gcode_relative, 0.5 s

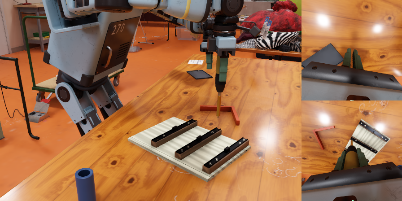R 576 -249 212, 1 1 -100, 36 -93 -1, 32. L 409 320 79, 10 -21 -97, -11 -97 20, 7. Base. Camera 731 -1110 471, -39 85 -37, 91 41 -2

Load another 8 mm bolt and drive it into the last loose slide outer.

T1 G91 G1 X0.5 Y-1.9 Z-9.5 A-0.1 B-0.3 C0.2 S0.0
T2 G91 G1 X-61.7 Y81.1 Z-13.4 A6.7 B5.3 C29.3 S8.7
